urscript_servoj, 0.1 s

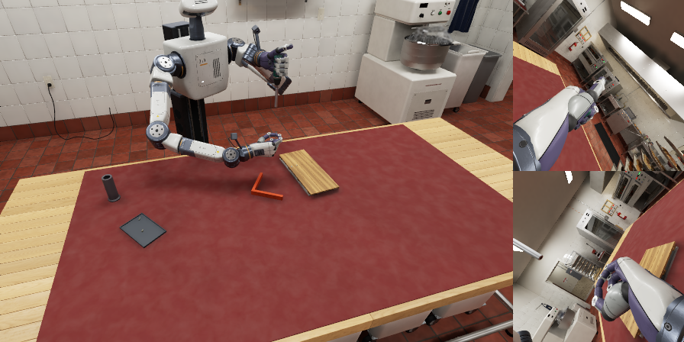R joints 47 36 -62 75 1 35 152, 626 -52 178, -17 97 20, 98 17 5, 0, tips 18 41 106, 20 53 107, 7 45 63, -10 43 56, -22 42 51. L joints 71 2 -50 96 -6 -70 139, 662 -109 491, 64 -77 3, -77 -64 -4, 0, tips 66 -95 79, 22 -45 77, 5 -42 76, -11 -40 76, -29 -46 77. Torso joints 629. Base. Camera 1376 -936 833, -57 57 -59, 71 70 0
servoj([0.8140, 0.6305, -1.0781, 1.3106, 0.0116, 0.6165, 2.6529]) # right
rq_move(255) # right
set_thumb([0.018, 0.041, 0.106]) # right
set_index([0.020, 0.053, 0.107]) # right
set_middle([0.007, 0.045, 0.063]) # right
set_ring([-0.010, 0.043, 0.056]) # right
set_little([-0.022, 0.042, 0.051]) # right
servoj([1.2417, 0.0325, -0.8720, 1.6718, -0.1126, -1.2278, 2.4182]) # left
rq_move(255) # left
set_thumb([0.066, -0.095, 0.079]) # left
set_index([0.022, -0.045, 0.077]) # left
set_middle([0.005, -0.042, 0.076]) # left
set_ring([-0.011, -0.040, 0.076]) # left
set_little([-0.029, -0.046, 0.077]) # left
set_torso([0.629])
set_base([0.000, 0.000, 0.0000])

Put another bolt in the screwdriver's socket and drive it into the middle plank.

servoj([0.8053, 0.6282, -1.0700, 1.3147, 0.0176, 0.6129, 2.6481]) # right
rq_move(254) # right
set_thumb([0.019, 0.046, 0.103]) # right
set_index([0.020, 0.049, 0.105]) # right
set_ring([-0.010, 0.042, 0.056]) # right
set_little([-0.021, 0.042, 0.051]) # right
servoj([1.2420, 0.0332, -0.8723, 1.6728, -0.1088, -1.2307, 2.4142]) # left
set_thumb([0.064, -0.096, 0.080]) # left
set_index([0.022, -0.046, 0.074]) # left
set_middle([0.005, -0.043, 0.073]) # left
set_ring([-0.011, -0.041, 0.072]) # left
set_little([-0.029, -0.046, 0.076]) # left
